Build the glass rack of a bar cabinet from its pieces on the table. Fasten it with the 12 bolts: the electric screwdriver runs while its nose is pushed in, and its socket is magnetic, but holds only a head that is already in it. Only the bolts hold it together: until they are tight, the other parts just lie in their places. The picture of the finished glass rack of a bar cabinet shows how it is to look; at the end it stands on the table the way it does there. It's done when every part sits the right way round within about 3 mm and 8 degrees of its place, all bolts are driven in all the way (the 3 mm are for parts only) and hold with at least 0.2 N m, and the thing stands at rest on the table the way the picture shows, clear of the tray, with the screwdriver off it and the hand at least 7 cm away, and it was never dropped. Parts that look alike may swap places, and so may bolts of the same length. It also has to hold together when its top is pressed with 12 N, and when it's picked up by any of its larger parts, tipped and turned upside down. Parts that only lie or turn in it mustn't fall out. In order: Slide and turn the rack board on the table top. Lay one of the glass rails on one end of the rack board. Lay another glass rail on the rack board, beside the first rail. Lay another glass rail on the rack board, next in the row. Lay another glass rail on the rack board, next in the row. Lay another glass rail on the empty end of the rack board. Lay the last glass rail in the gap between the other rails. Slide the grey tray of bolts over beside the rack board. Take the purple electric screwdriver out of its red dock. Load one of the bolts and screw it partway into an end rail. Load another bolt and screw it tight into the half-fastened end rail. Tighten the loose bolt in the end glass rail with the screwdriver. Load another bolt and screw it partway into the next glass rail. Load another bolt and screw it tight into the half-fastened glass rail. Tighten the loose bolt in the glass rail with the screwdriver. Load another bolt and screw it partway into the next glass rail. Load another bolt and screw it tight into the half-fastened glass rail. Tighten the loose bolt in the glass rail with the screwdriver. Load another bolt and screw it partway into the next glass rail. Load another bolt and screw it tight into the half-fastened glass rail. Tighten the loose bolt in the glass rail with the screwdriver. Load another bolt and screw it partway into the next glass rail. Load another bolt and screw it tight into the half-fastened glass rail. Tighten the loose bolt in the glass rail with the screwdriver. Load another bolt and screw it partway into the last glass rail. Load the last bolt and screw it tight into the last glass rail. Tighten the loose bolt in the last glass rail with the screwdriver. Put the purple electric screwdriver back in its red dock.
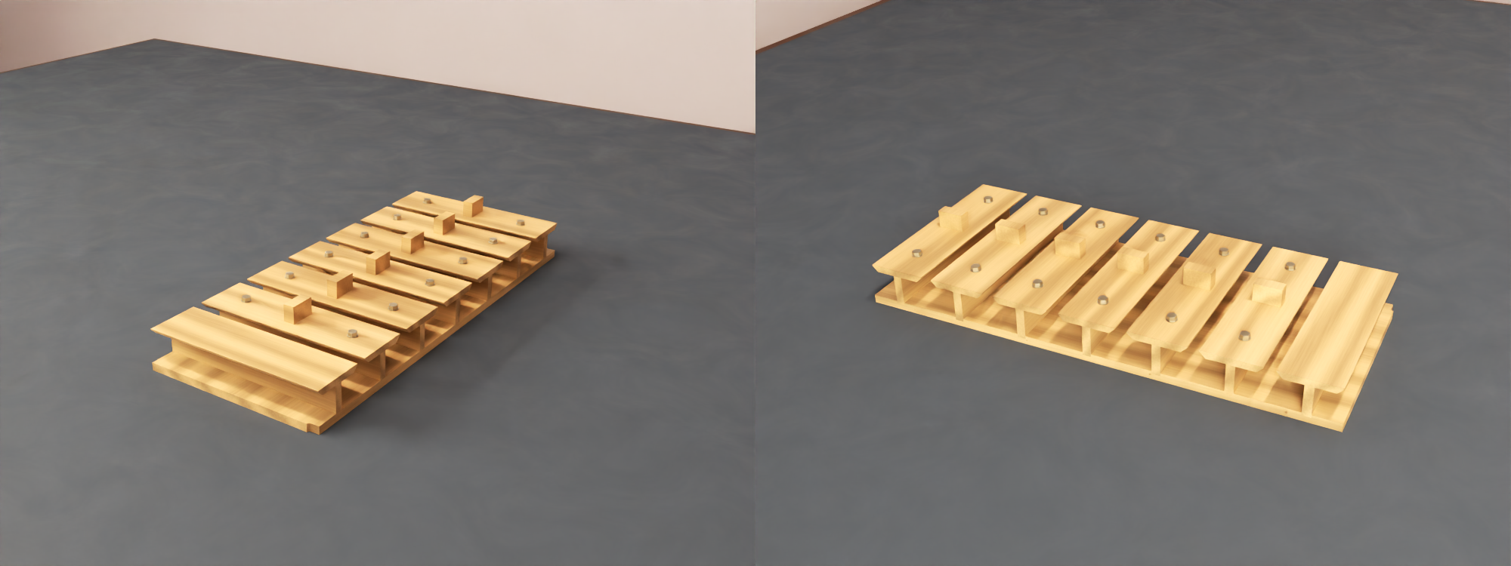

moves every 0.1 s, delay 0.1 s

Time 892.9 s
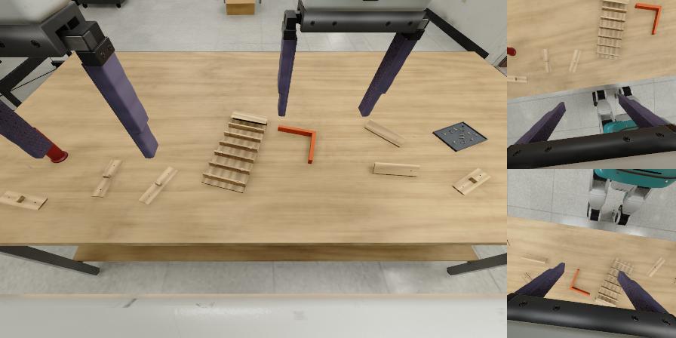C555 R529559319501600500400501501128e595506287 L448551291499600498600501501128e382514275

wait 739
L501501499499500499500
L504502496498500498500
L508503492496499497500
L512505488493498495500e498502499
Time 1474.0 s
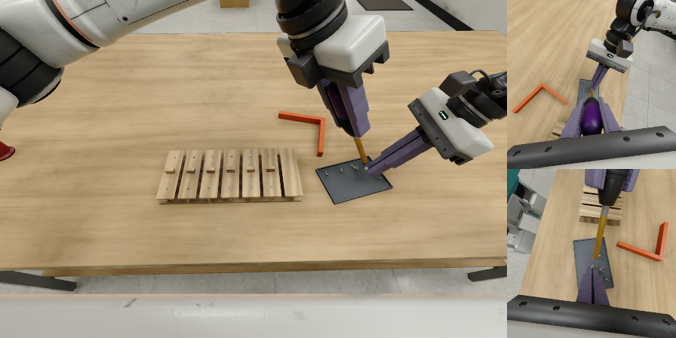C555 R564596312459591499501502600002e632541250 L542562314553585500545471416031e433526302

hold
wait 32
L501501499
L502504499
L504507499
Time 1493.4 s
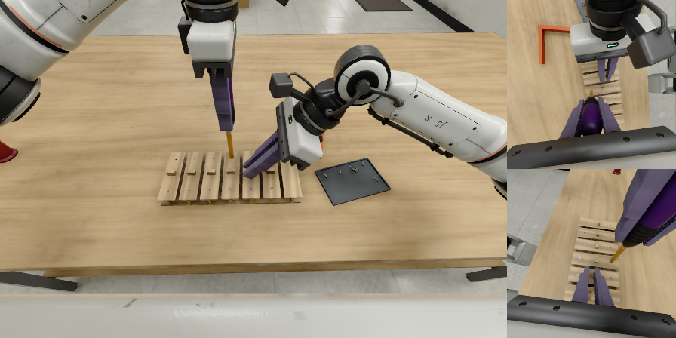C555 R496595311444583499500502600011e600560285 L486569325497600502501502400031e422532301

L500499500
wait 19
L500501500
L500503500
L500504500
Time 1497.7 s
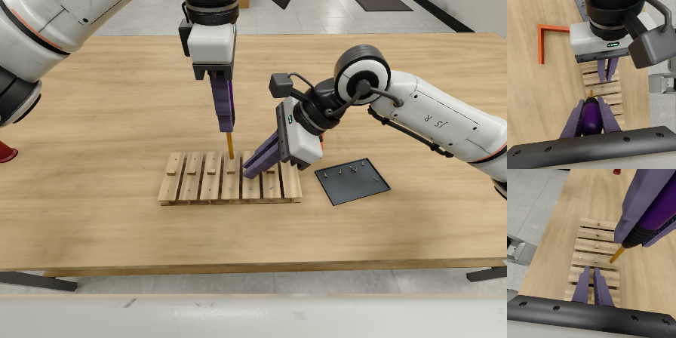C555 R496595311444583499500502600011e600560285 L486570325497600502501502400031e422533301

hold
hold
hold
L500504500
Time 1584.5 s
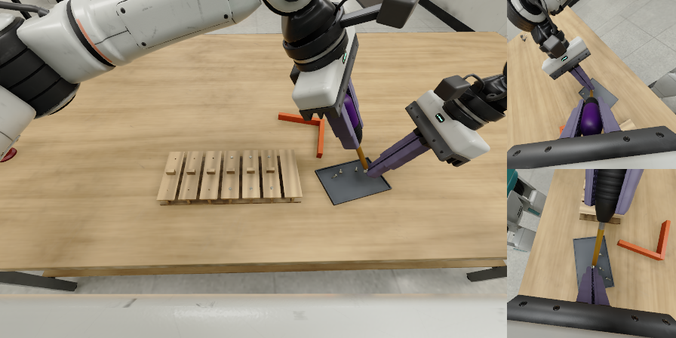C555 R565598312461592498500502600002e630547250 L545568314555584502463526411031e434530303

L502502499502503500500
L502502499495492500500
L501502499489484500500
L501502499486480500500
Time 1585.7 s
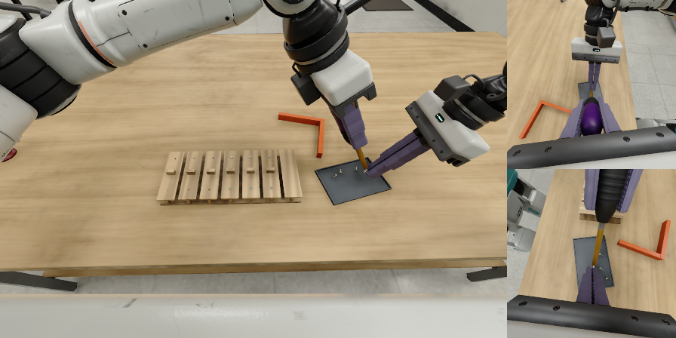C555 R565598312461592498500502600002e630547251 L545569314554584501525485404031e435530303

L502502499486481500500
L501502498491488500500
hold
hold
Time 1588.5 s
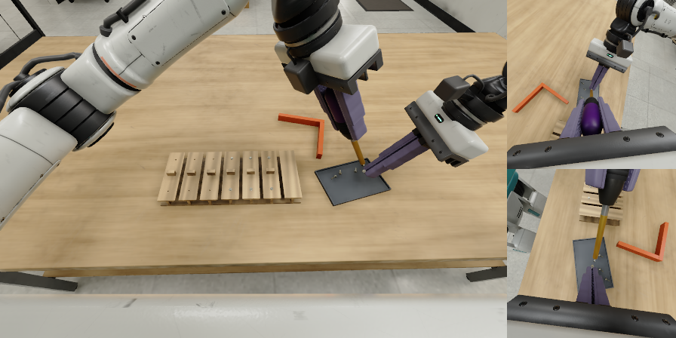C555 R564598312460592498500502600002e631547250 L541564314553584500545471416031e439544302

Le504505499
Re500502500
hold
hold
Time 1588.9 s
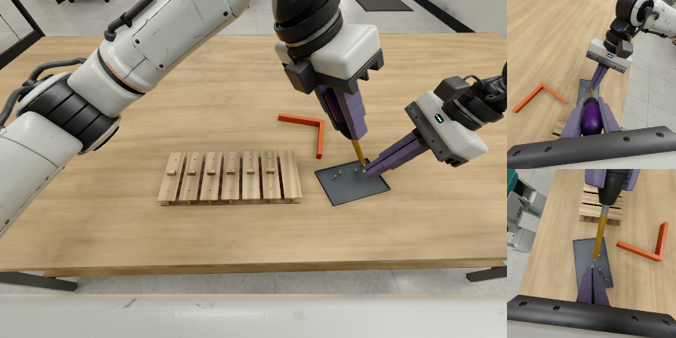C555 R564598312460592498500502600002e631547250 L541564314553585500545471416031e440545302

hold
hold
hold
hold
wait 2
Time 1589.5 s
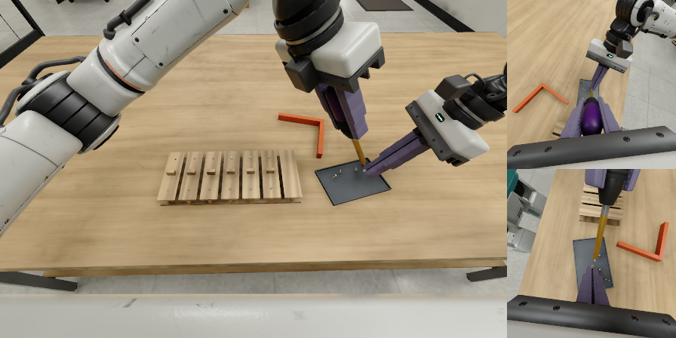C555 R564598312460592498500502600002e631547250 L541563314553584500545471416031e440545302

hold
hold
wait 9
L500500500
L501502500
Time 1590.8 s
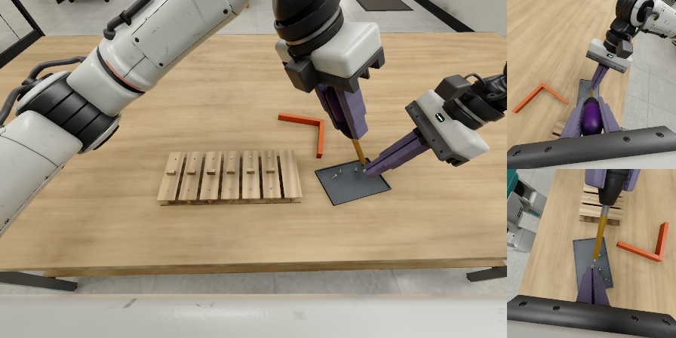C555 R564598312460592498500502600002e631547250 L541563314553584500545471416031e440545302

L502505499
L504509499
L506512499
L506511499
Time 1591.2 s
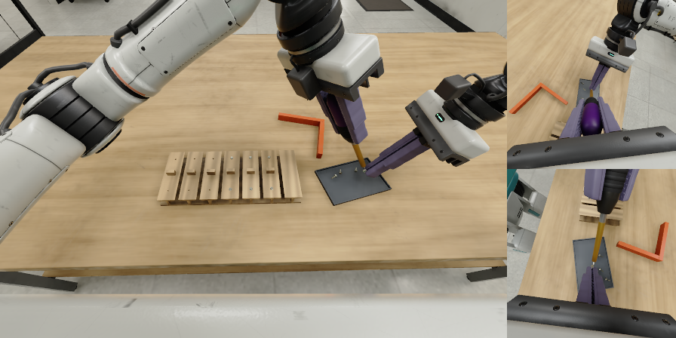C555 R564598312460592498500502600002e631547250 L543567313553585500545471416031e441547302

L505509500
L504507500
L503506500501502501500
L502504499506509501500
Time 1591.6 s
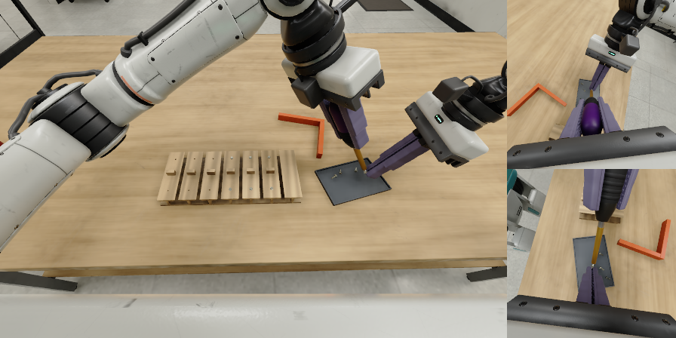C555 R565599312462592498501502600002e631547250 L544569314554584500545471416031e441548301

L501504499511517500500
L501504499513521500500
L501503499513522500500
L502499498513522499500
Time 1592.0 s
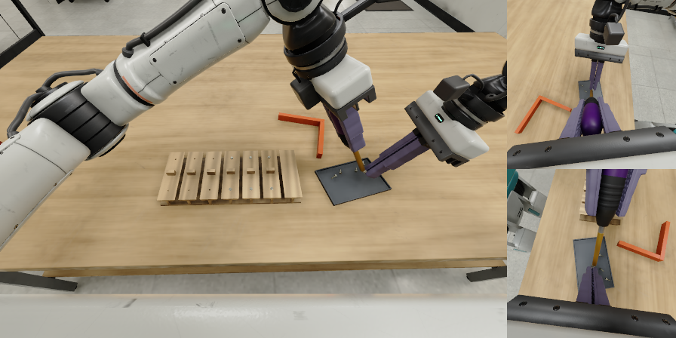C555 R564598312461592498500502600002e630547250 L545571314553585502519490402031e441547301

L501499498513521499500
L501500498513521499500
L501500499513522499500
L501499499513522500500
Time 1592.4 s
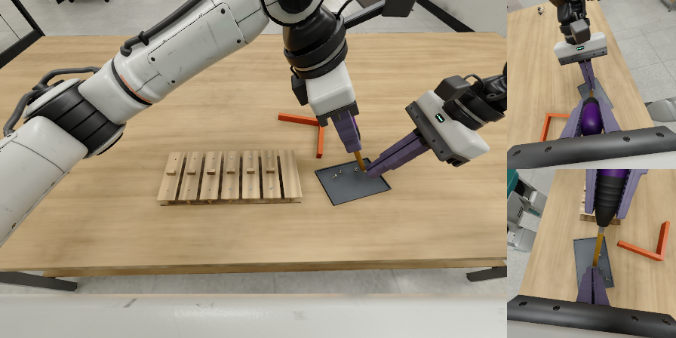C555 R565598312461592498500502600002e631547250 L545571314553584503492508401031e441547302

L501499499513522500500
L501499498513522499500
L501500498512519499500
L501500498507512499500
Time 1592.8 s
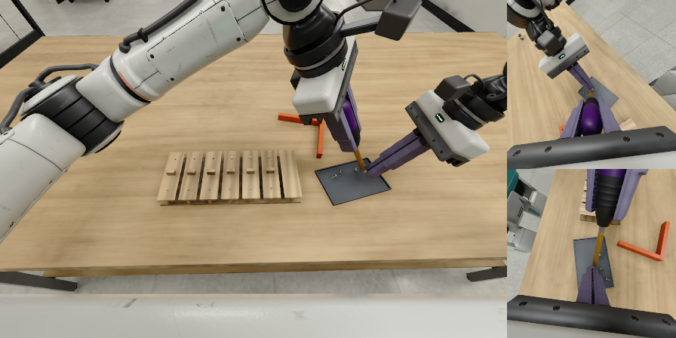C555 R565598312461592498500502600002e631547250 L545570314554584503460529413031e440546302

L502500498500503499500
L502500499493492499500
L501500498488483499500
L501500498486480499500
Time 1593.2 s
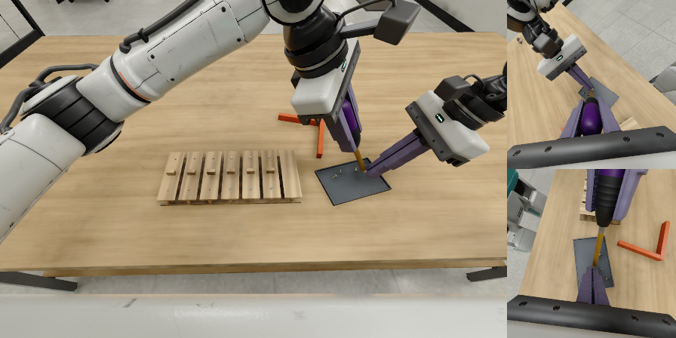C555 R565598312461592498500502600002e631547250 L545571314554584503465526410031e440546302

L501500498485480499500
L501500499485480499500
L501500498485479499500
L501500498485479499500
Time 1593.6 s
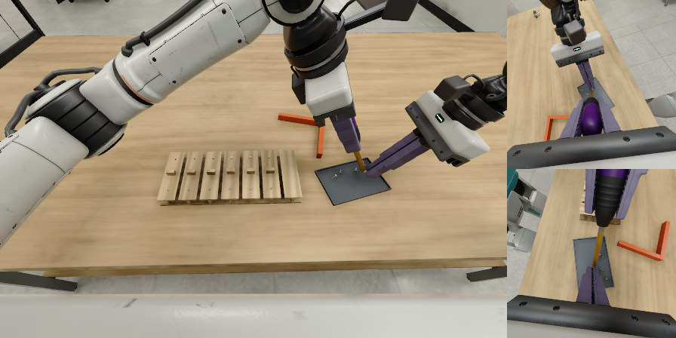C555 R565598312461592498500502600002e631547250 L545571314553585503499503400031e441547301

L501500498485480499500
L501500499485480499500
L501500499485479499500
L501500498485479499500
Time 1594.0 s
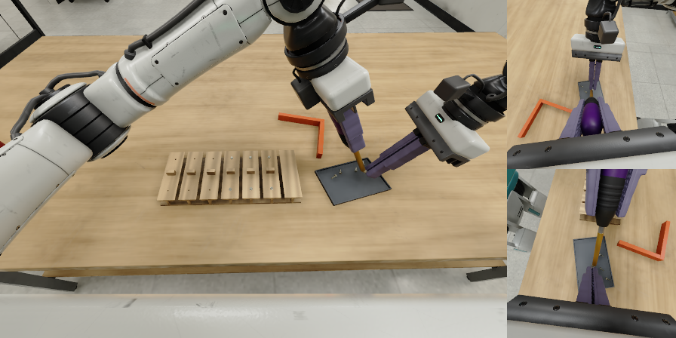C555 R565598312461592498500502600002e631547250 L545571314553585502526486405031e442548301

L501500498486481499500
L502500498491489499500
L502499499
hold
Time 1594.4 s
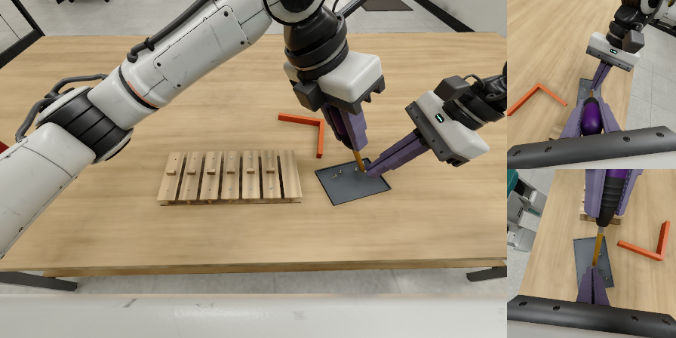C555 R565598312461592498500502600002e631547250 L545571314552585501546472416031e442549301

hold
Le512522493
hold
hold
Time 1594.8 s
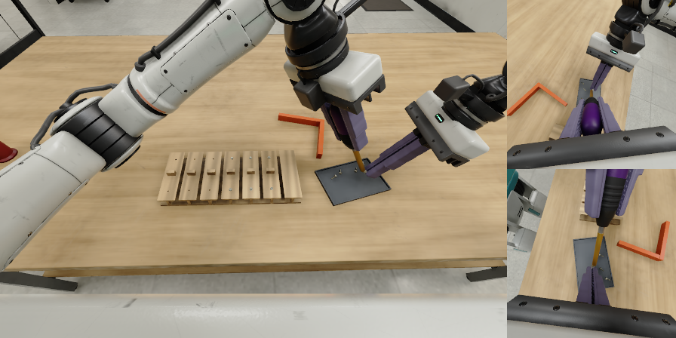C555 R565599312461592498500502600002e630547250 L545571314552585501546472416031e445553300

hold
L501500498
hold
hold
R498499501
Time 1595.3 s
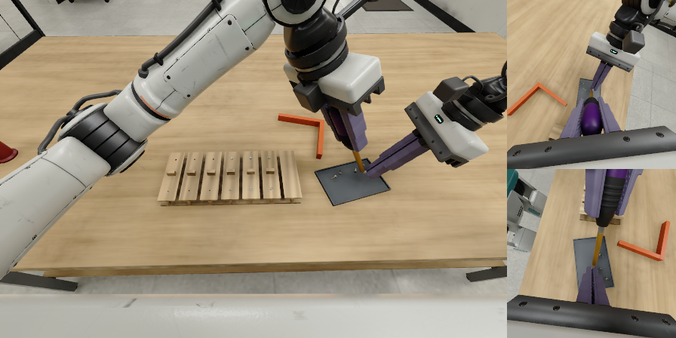C555 R565599312461592498500502600002e631547250 L545571314552585501546472416031e446555299

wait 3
L501499499
L499496498
L495492498
L488488498
L479485499
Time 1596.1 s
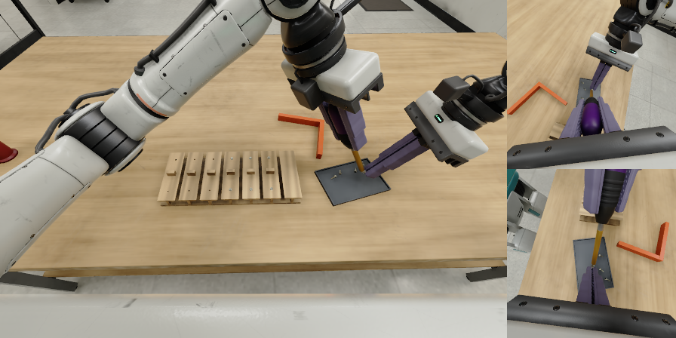C555 R564598312460592498500502600002e630547250 L543569313553585500546472416031e445554300

L469484499
R500500500501499499500 L460485500
R500500500502496499500 L454486501
R499501501503492497500 L453488501
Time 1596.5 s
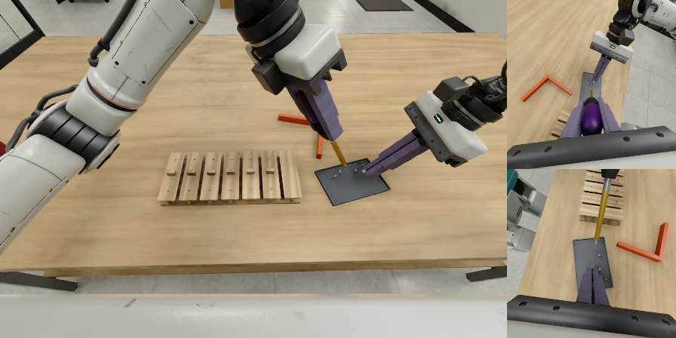C555 R564599312461592499498500600002e630547250 L526562313554584500546471416031e432554300

R498502502506485495500 L458489500e465494497
R498502504509478493500 L466491500e467488497
R498501505511473491500 L477492500
R498501506513470490500 L487495500
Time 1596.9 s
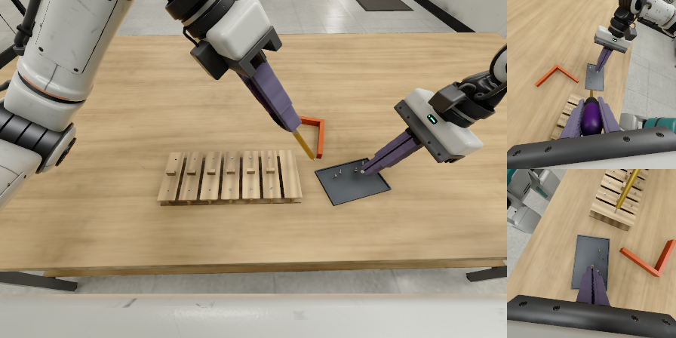C555 R564599314470596500467490594002e628549256 L511558313553585500546471416031e419551298

R498502506513469490500
R498502506513469490500 L499499500
R498502507514469490500
R497501508514469490500
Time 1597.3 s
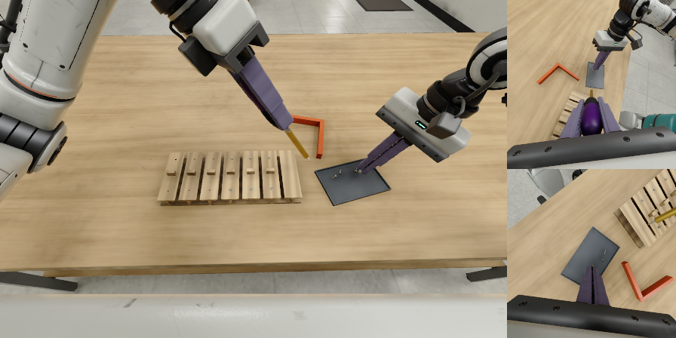C555 R563600318483598509426481565002e626550259 L510558313553585500546471416031e418551298

R497501508513469490500
R497501507513469490500
R496501507514469490500
R496501507513469490500
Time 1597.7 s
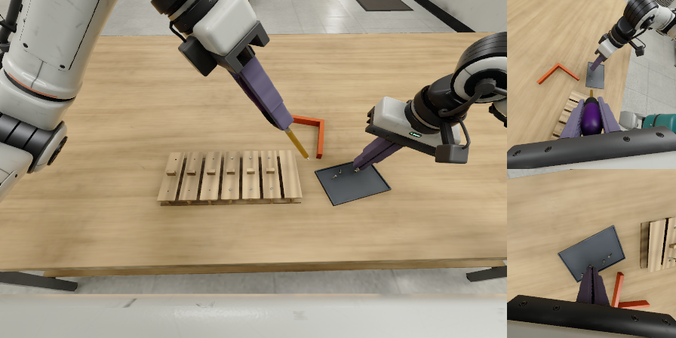C555 R562600322490597522405485526002e625550261 L510558313553585500546471416031e418551298

R496501507512471491500
R496502506511474492500
R497504505509480493500
R498506504506487496500
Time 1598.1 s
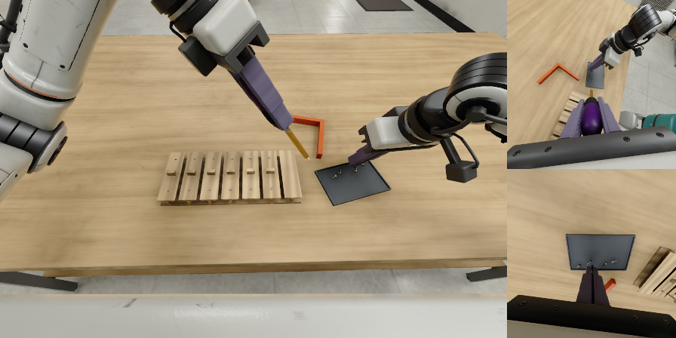C555 R560600325491593535402497483002e626550259 L510558313553585500546471416031e418551298

R498508502503494498500
R499508500501498499500
R499505500
R500502500
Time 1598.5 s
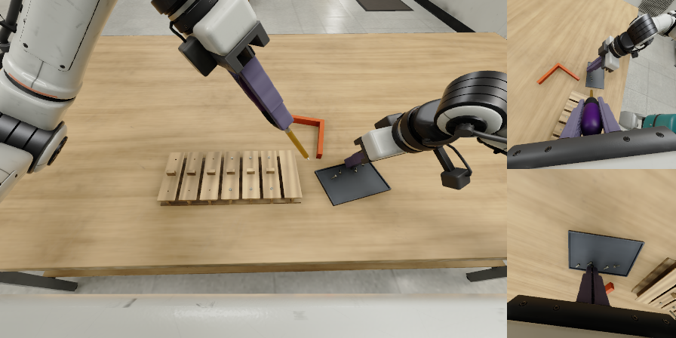C555 R559603326491592538403502474002e627551258 L510558313553585500546471416031e418551298

hold
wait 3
R501502500499500500514
R501502500499500500508
hold
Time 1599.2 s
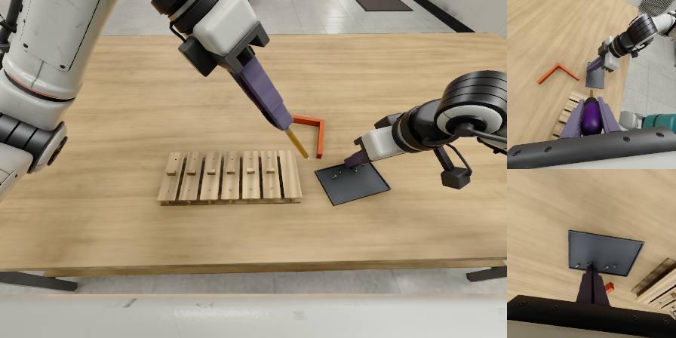C555 R559603326491592538404501474002e627551258 L510558313553585500546471416031e418551298

hold
R500502500
hold
hold
hold
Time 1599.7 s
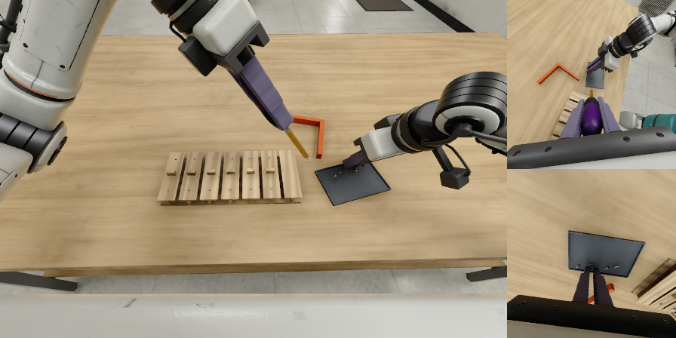C555 R559604326491592537403501474010e627551258 L510558313553585500546471416031e418551298

hold
hold
hold
hold
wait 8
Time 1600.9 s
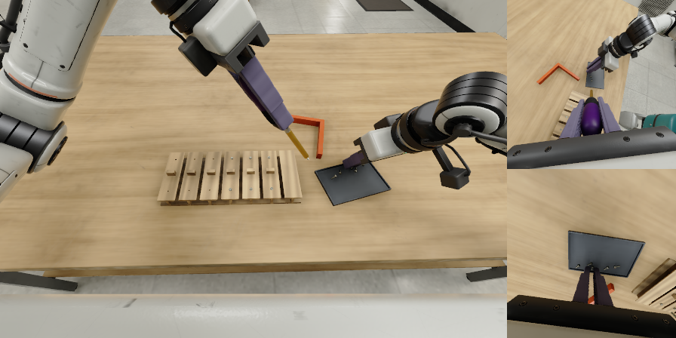C555 R559604326491592537403501474010e627551258 L510558313553585500546471416031e418551298

hold
hold
hold
hold
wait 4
